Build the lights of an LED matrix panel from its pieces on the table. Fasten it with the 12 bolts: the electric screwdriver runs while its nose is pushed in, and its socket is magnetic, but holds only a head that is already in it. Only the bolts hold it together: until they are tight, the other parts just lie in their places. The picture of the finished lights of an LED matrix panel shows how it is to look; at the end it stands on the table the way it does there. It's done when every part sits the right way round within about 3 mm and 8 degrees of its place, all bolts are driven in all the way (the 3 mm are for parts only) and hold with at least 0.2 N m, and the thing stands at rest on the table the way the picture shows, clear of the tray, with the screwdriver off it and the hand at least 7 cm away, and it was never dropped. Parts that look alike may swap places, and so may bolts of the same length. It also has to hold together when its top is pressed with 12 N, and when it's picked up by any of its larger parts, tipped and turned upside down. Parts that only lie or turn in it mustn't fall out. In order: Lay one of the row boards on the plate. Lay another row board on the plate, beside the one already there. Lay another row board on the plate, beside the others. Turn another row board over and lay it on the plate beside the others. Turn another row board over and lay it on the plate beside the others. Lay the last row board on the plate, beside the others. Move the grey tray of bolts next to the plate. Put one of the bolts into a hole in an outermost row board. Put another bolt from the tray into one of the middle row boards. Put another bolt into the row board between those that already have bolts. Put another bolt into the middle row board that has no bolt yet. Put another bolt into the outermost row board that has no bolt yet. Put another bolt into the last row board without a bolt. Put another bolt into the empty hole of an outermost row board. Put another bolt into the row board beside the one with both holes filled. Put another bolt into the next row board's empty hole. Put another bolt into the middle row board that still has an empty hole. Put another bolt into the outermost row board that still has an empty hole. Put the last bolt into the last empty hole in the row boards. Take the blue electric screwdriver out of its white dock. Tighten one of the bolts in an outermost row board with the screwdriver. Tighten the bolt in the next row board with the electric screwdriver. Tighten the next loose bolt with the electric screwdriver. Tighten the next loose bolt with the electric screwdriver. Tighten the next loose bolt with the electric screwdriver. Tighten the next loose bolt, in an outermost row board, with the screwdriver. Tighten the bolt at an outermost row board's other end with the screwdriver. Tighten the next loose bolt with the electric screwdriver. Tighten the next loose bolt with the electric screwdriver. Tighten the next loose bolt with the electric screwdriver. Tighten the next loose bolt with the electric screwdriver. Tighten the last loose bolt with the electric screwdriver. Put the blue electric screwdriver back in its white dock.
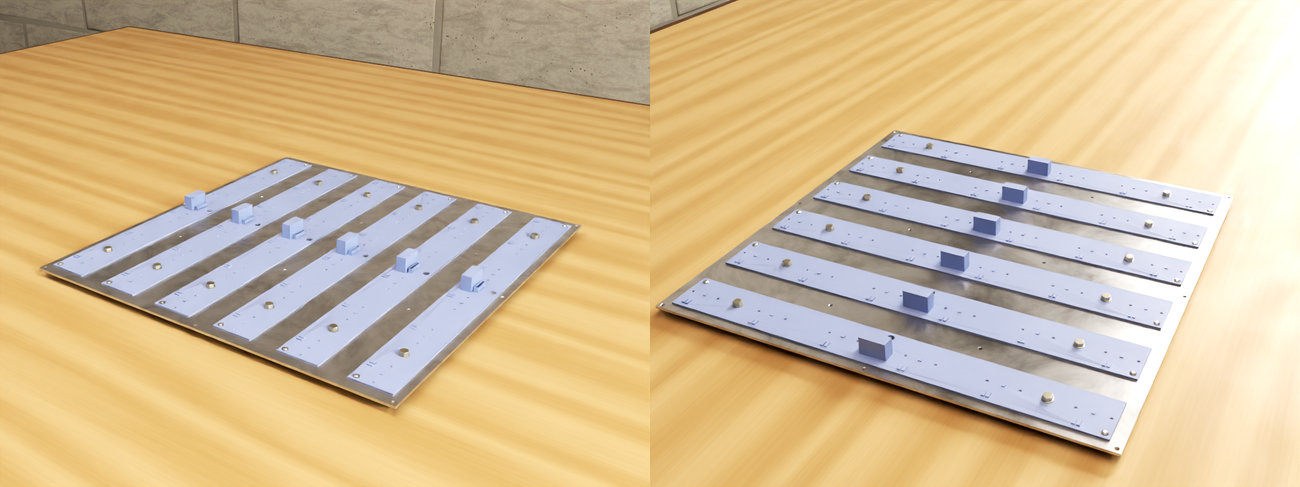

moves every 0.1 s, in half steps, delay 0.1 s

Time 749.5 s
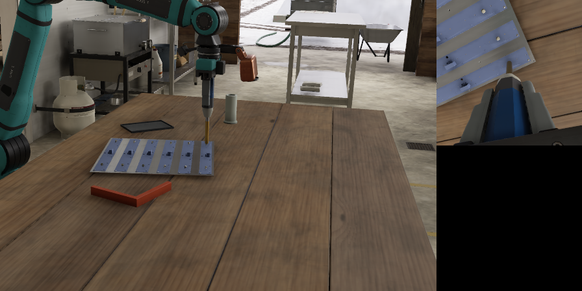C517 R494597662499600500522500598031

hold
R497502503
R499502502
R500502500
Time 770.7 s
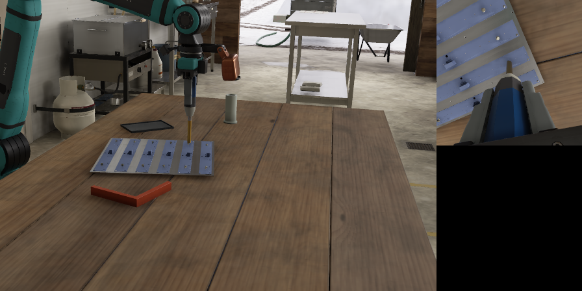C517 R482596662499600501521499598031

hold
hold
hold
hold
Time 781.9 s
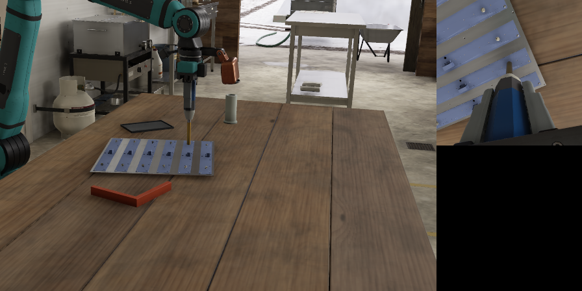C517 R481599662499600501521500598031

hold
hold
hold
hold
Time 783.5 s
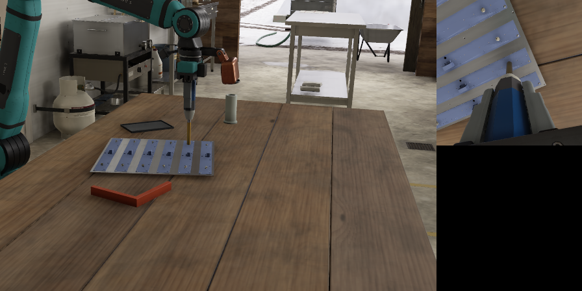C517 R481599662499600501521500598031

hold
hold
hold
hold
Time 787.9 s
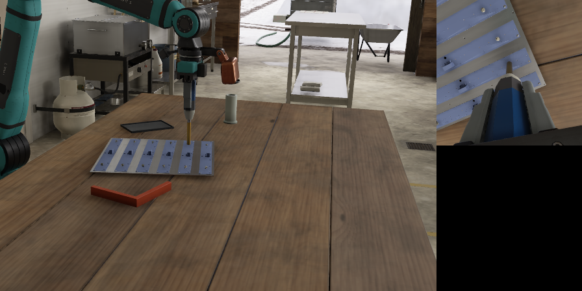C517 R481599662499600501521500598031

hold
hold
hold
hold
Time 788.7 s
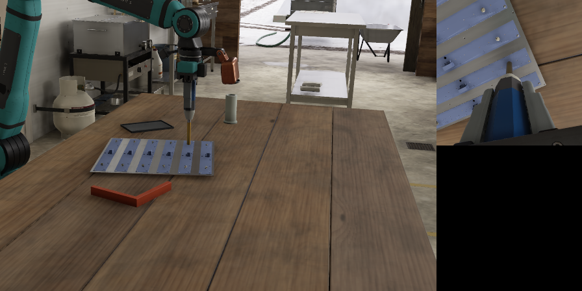C517 R481599662499600501521500598031

hold
hold
hold
hold
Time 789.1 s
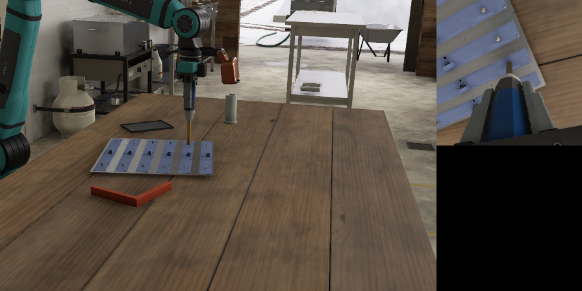C517 R481599662499600501521500598031

hold
hold
hold
hold
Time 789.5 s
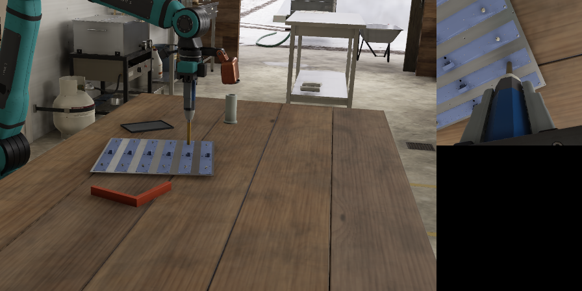C517 R481599662499600501521500598031

hold
hold
hold
hold
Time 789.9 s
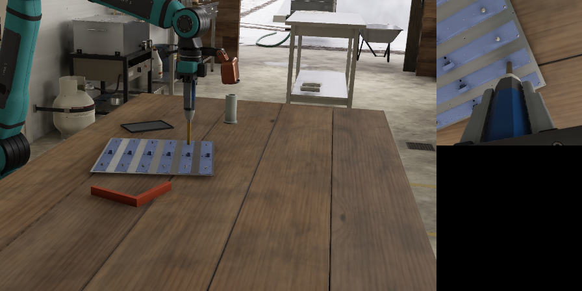C517 R481599662499600501521500598031

hold
R499502502
R499498502
R499494504
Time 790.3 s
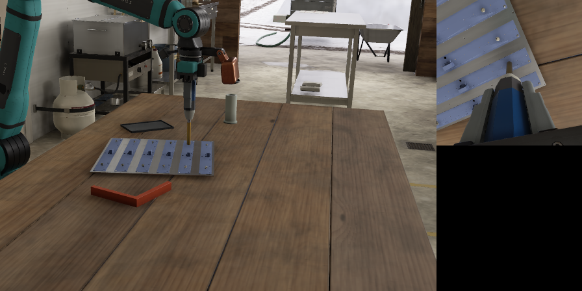C517 R481599662499600501521500598031

R497494501503502499500
R496494494508502496500
R496496483515500495500
R493500474524500494500
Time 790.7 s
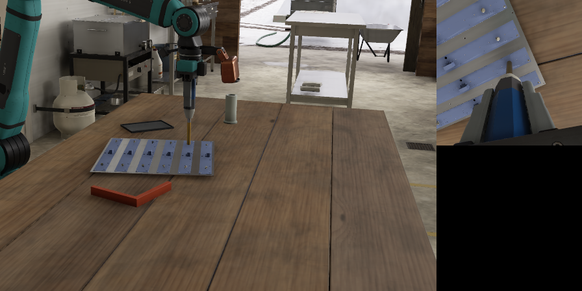C517 R481598662499600502522499598031

R489502466528500493500
R488502464533500491500
R488504464533500491500
R490504464533500493500
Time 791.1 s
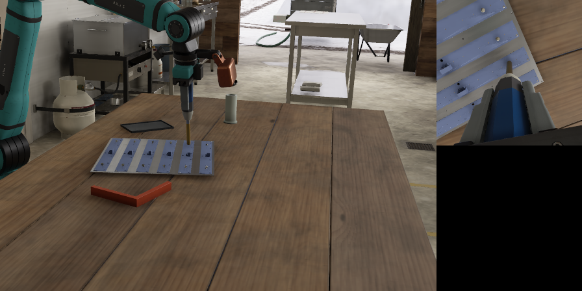C517 R480598657503598519521481596031

R493504467528500493500
R493502472524500494500
R496496477519500494500
R497490486
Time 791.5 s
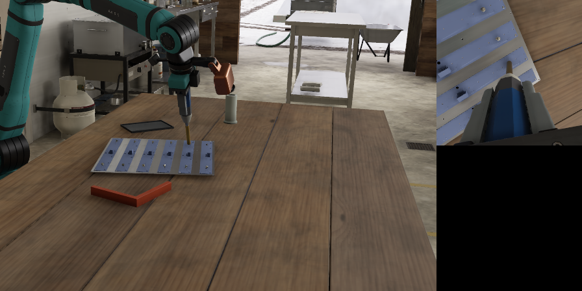C517 R479600651507592538520461590031

R496484494503500499500
R496478500497500501500
R493474506493500502500
R489470513487500501500
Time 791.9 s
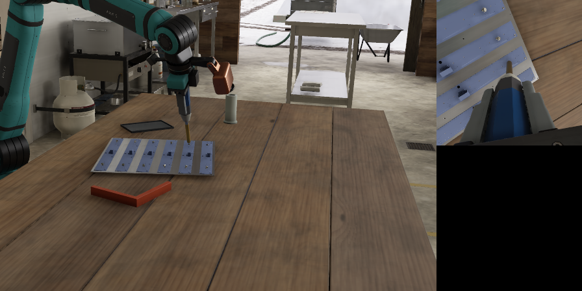C517 R479598650508591540520459589031

R481470523480500503500
R476474531472500507500
R472480536466500506500
R470482540463500508500
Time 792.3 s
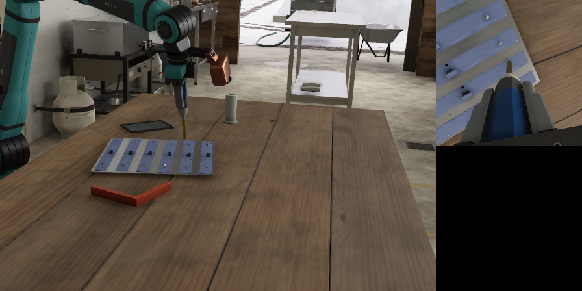C517 R476594653505596529521470593031

R470486540463500508500
R473488537465500508500
R478492530469500508500
R483494522477500504500
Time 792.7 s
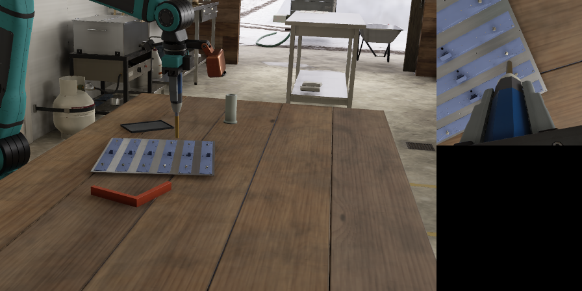C517 R472593659501600509522491597031

R489494513486500503500
R493494508
hold
hold
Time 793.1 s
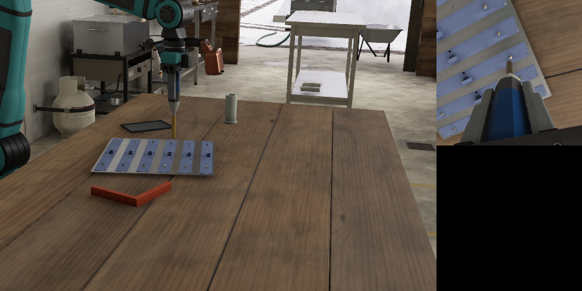C517 R470593661499600501522499598031

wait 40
R499496504498500499500
R500498511493500502500
R504502518487500506500
R505506526484500509500
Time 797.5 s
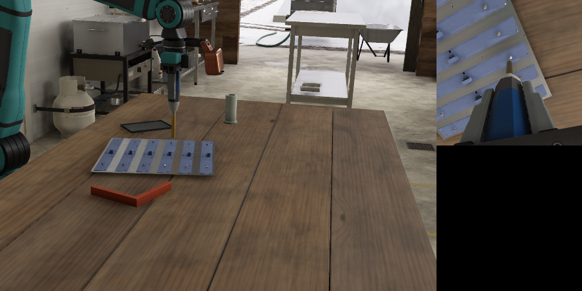C517 R470593661499600500522500598031

R506508530481500510500
R504510529481500510500
R505508527484500509500
R502508518
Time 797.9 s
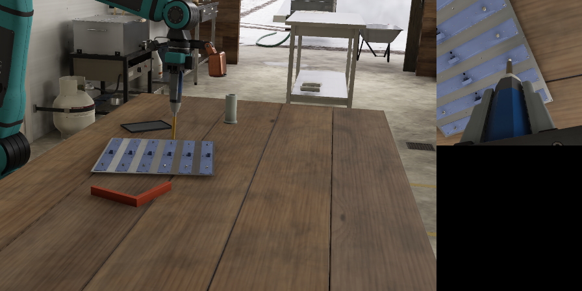C517 R471595666494599490522511597031

R501508509
R497506501
hold
R496500499
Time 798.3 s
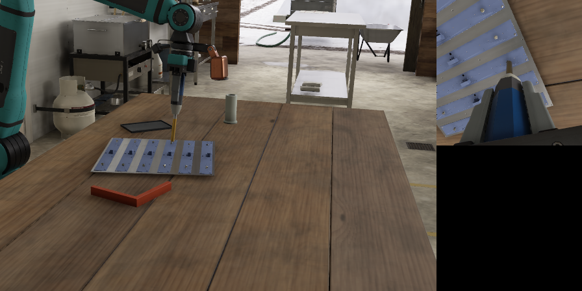C517 R472597667491599486521516596031

R496500499
R495498496
hold
R493498495
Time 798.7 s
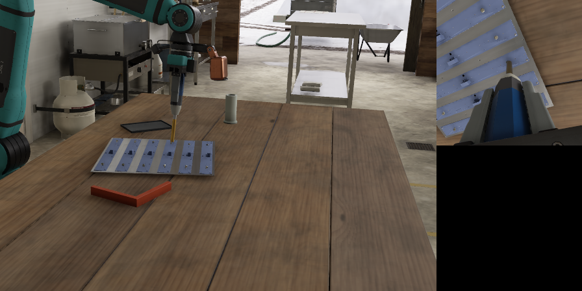C517 R471597667491599486521515597031

hold
R496498499498500499500
R496498499501500498500
R494498493506500496500
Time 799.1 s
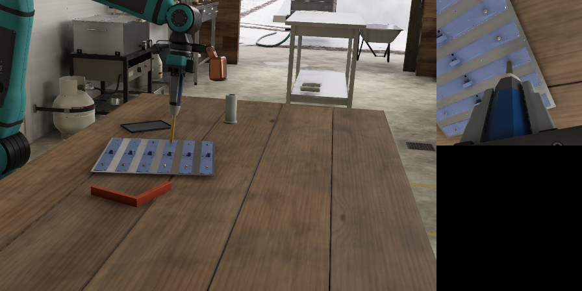C517 R471597666491599486521516596031

R492496486511500493500
R489496483514500490500
R490498481516500491500
R488498481517500489500
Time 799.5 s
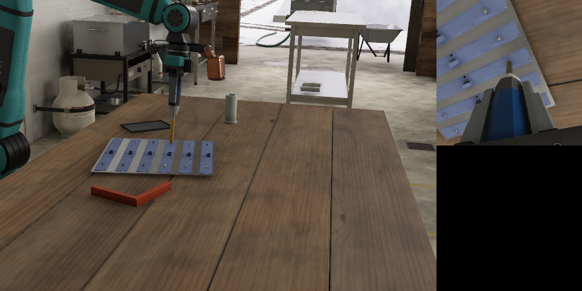C517 R470597665494599491522510597031

R491498484514500490500
R493498489509500493500
hold
hold
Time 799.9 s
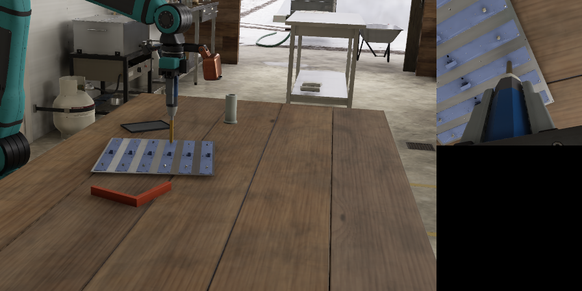C517 R469596662499600500522500598031

hold
hold
hold
hold
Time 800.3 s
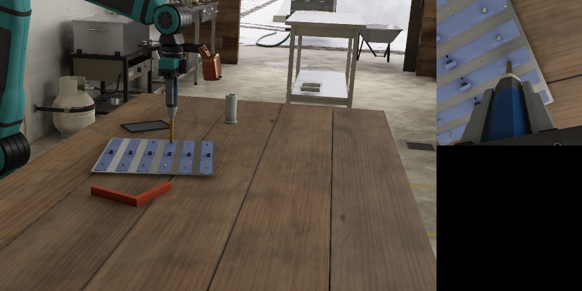C517 R469597662499600501522499598031

hold
hold
hold
hold
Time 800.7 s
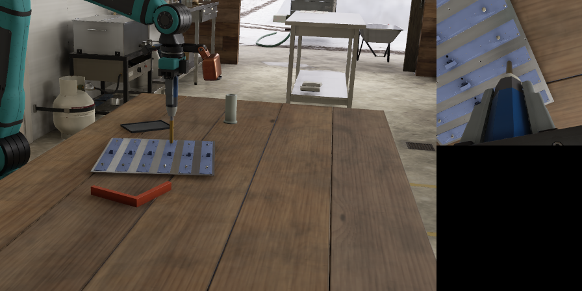C517 R469597662499600501522499598031

R497498501
R497502501
R497504501500500500500
R497506501
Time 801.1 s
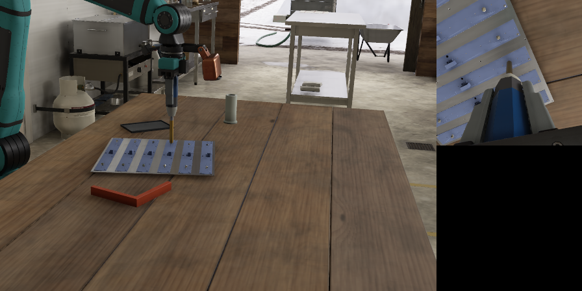C517 R469597662499600501522499598031

R497506501
hold
R499504504
hold
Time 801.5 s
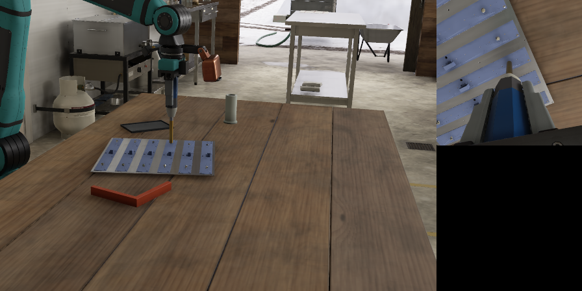C517 R469597662499600502522499598031

hold
R501502503
hold
R499502502
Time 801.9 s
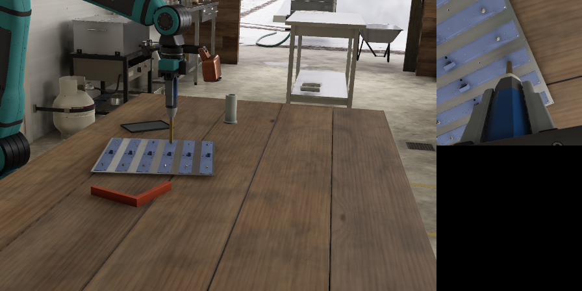C517 R469597662499600501522499598031

R499500504
R499498504
R499496502
R499494502
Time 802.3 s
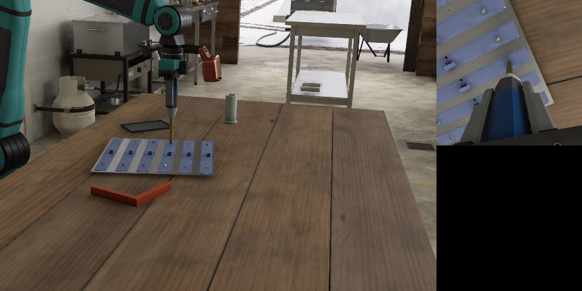C517 R469597662499600501522499598031

R499494502
hold
hold
hold
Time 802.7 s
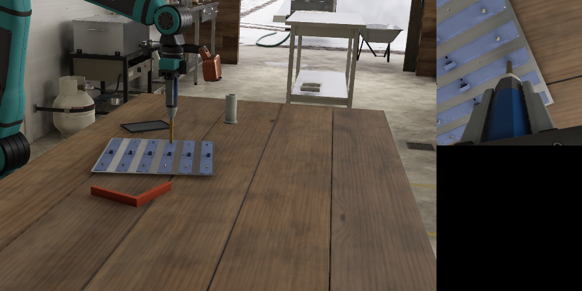C517 R469597662498600501522499598031

hold
hold
hold
hold
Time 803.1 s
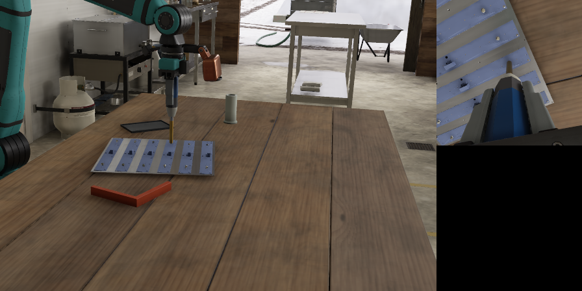C517 R469597662499600501522499598031

hold
hold
hold
hold
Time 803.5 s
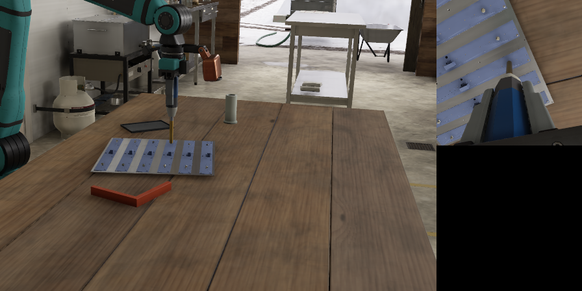C517 R469597662499600501522499598031

hold
hold
hold
hold
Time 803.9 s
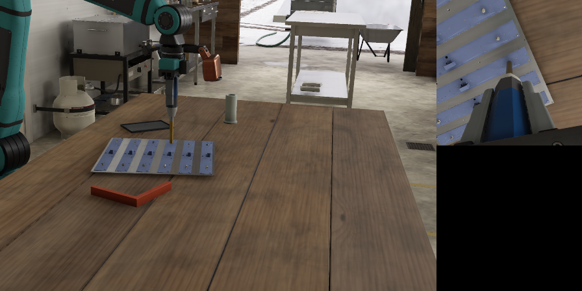C517 R469597662499600501522499598031

hold
hold
hold
hold
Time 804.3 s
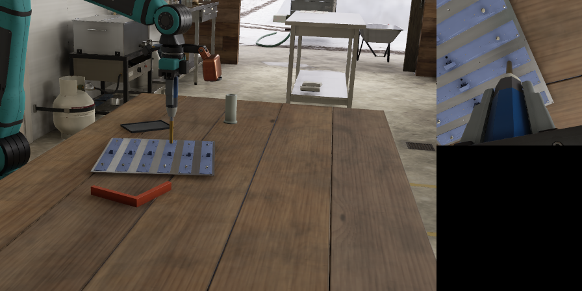C517 R469597662499600501522499598031

hold
hold
hold
hold
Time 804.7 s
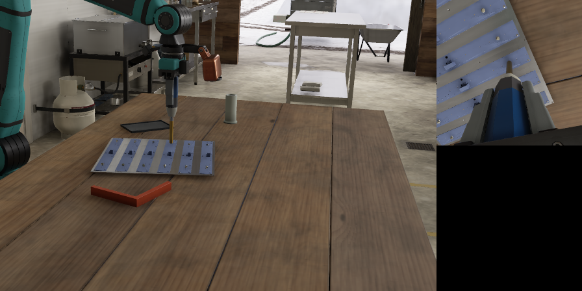C517 R469597662499600501522499598031

hold
hold
hold
hold
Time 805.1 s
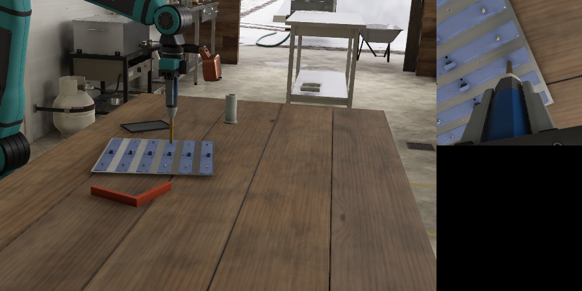C517 R469597662499600501522499598031

hold
hold
hold
hold
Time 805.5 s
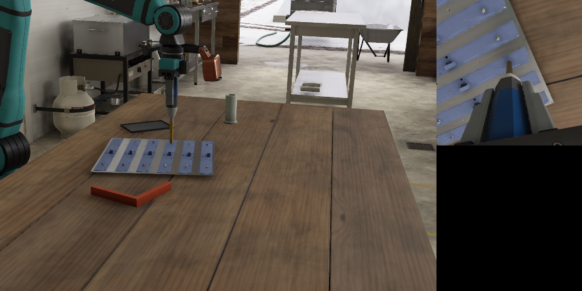C517 R469597662499600501522499598031

hold
hold
hold
hold
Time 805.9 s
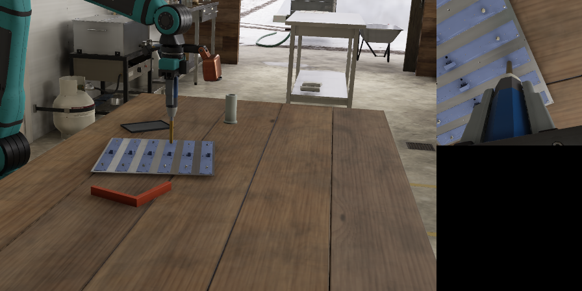C517 R469597662499600501522499598031

hold
hold
hold
hold
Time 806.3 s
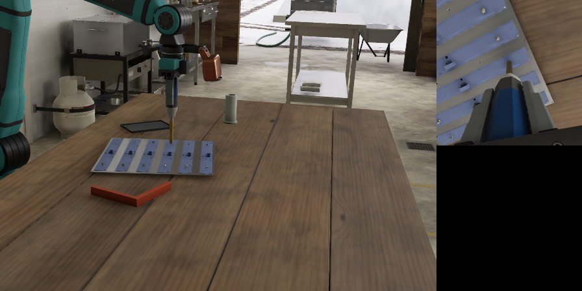C517 R469597662499600501522499598031

hold
hold
hold
hold
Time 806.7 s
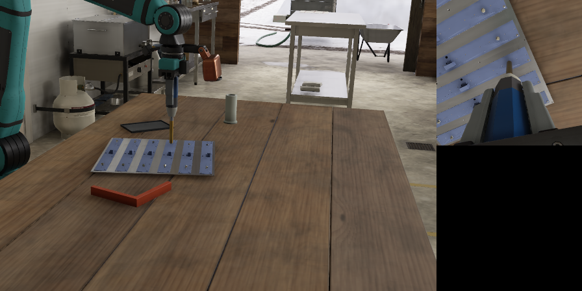C517 R469597662499600501522499598031

hold
hold
hold
hold
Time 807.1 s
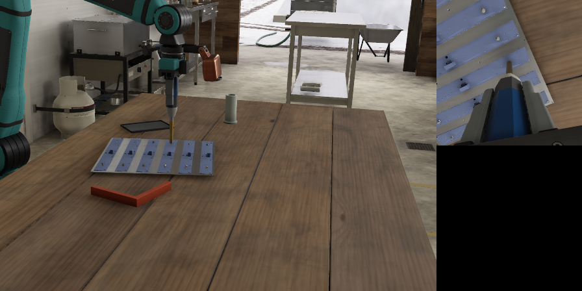C517 R469597662499600501522499598031

hold
R499496502
R500498500
R498500499
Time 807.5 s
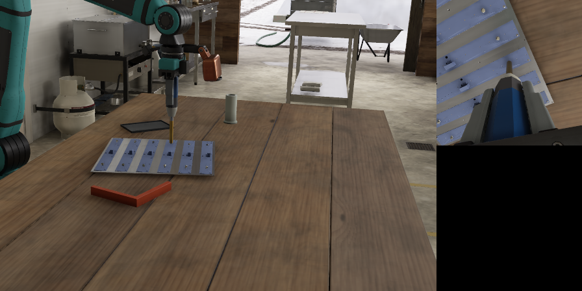C517 R469597662499600501522499598031

R498502499
R497502501
R499502504
R500502504
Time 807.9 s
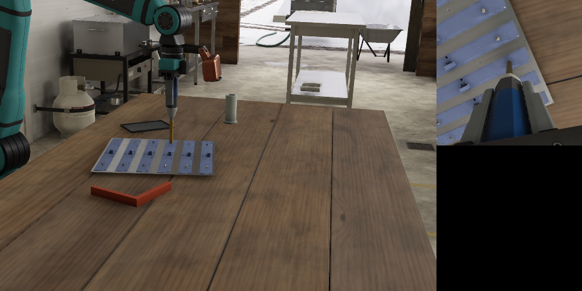C517 R469597662499600501522499598031

hold
R501504503
R500504500
R499504502
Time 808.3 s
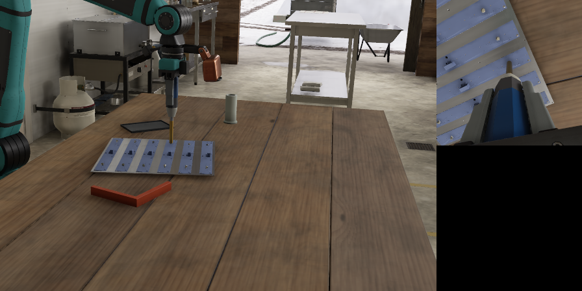C517 R469597662498600501522500598031

R497504501
R497506503
hold
R497508501
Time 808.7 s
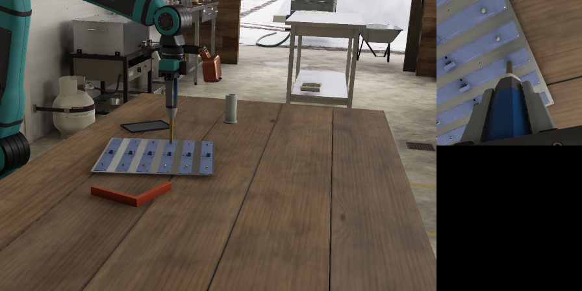C517 R469598662498600501522499598031

hold
hold
R499506502
R499508502
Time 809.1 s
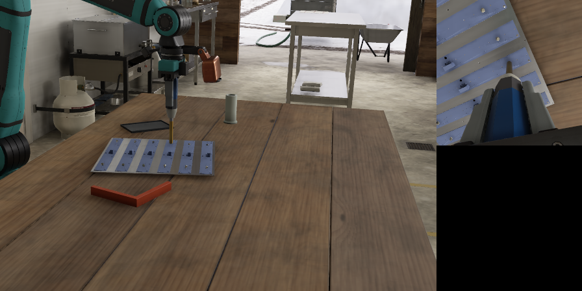C517 R469598662499600501522499598031

hold
hold
hold
R497508501
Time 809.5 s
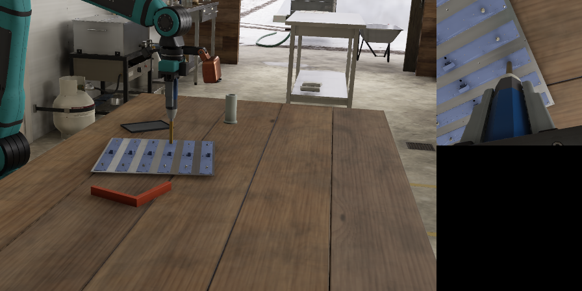C517 R469598662499600501522499598031

hold
hold
hold
hold
